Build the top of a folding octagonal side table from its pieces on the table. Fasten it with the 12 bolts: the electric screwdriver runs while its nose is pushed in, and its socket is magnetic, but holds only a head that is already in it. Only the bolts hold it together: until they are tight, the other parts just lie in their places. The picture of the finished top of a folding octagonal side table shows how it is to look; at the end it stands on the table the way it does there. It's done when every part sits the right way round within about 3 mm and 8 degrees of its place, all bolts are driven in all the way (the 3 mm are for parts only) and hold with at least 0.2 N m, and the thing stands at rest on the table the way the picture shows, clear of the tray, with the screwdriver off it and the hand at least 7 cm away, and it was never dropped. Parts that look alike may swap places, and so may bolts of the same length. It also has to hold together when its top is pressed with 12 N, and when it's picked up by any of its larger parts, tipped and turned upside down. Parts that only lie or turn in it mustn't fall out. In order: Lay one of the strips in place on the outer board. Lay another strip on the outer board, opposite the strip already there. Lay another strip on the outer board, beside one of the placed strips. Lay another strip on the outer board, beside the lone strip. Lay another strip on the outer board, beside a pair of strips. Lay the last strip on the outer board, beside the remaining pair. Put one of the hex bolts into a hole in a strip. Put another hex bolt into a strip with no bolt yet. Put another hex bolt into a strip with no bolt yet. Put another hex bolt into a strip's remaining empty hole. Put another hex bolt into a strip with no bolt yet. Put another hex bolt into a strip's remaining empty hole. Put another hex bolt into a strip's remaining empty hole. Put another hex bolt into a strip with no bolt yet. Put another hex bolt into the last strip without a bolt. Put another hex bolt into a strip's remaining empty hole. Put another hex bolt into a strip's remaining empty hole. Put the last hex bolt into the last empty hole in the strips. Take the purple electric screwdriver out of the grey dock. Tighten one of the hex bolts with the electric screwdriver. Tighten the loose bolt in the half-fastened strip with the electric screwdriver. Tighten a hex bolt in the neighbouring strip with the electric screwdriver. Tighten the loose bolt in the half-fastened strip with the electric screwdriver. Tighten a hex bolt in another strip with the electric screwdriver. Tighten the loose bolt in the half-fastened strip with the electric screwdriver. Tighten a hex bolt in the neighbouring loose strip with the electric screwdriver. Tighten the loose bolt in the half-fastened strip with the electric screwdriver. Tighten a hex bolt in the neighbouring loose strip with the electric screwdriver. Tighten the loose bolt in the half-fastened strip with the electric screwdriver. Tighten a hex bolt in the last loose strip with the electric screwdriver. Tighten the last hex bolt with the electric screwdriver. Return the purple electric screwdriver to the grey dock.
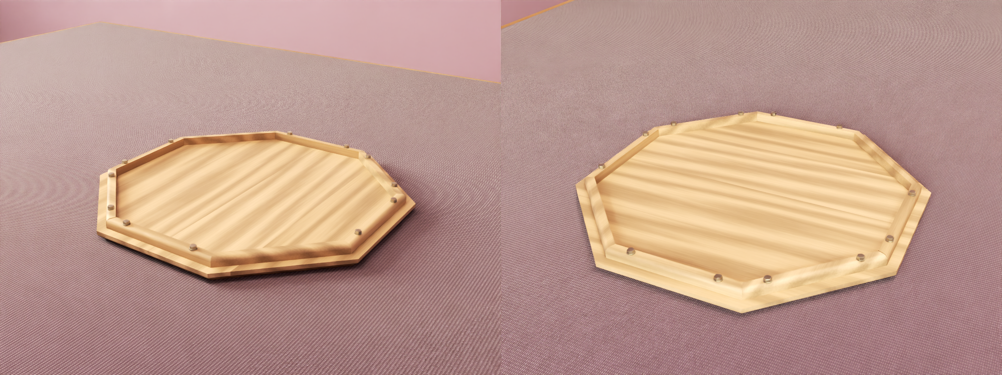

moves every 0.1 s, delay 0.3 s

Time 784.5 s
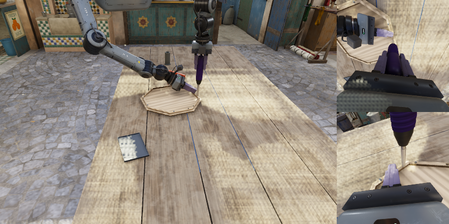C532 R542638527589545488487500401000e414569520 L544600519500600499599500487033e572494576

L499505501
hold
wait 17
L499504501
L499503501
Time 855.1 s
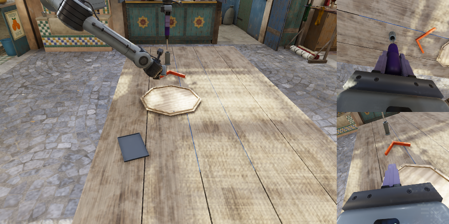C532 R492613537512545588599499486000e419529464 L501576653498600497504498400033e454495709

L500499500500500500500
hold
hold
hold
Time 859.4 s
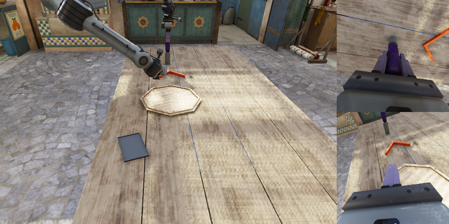C532 R491613537512545588599500486000e419529464 L501602653498600498502498400034e463492703

hold
L500495500
L500488500
L500479499
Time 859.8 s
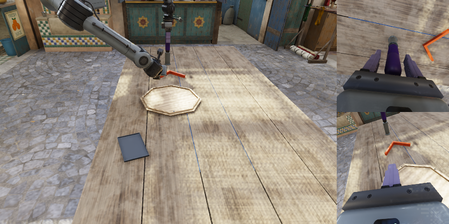C532 R492613537512545588599500486000e419529464 L502602653498600498502498400064e463492703

L499471499e491495505
L500466500e493480501
L499465501
L499472502
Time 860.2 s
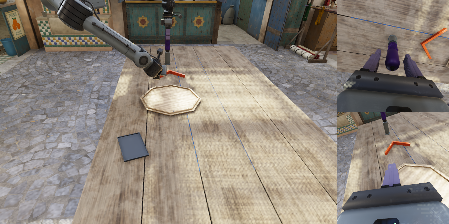C532 R492613537512545588599500486000e419529464 L502595653499600498502498400064e460493705

L499481501
L499489500
hold
hold
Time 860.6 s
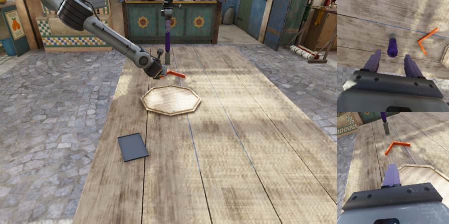C532 R492613537512545588599500486000e419529464 L502581653499600498502498400064e456485706

hold
hold
R500500500500500500524
hold
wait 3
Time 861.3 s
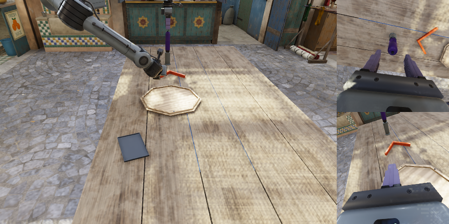C532 R492613537512545588599500486000e419529464 L501580653498600498502498400064e456483706

hold
hold
hold
hold
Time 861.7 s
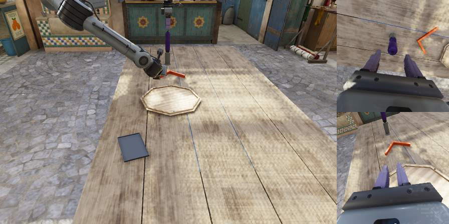C532 R492613537512545588599500486024e419529464 L501580653498600498502498400064e456483706

hold
hold
hold
hold
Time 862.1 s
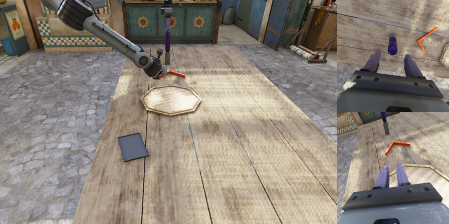C532 R492613537512545588599500486024e419529464 L501580653498600498502498400064e456483706

hold
hold
hold
hold
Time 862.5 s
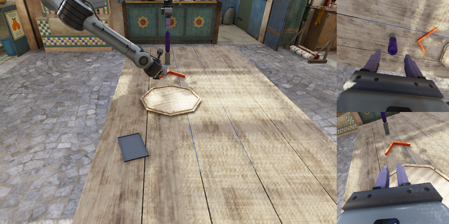C532 R492613537512545588599500486024e419529464 L501580653498600498502498400064e456483706

done
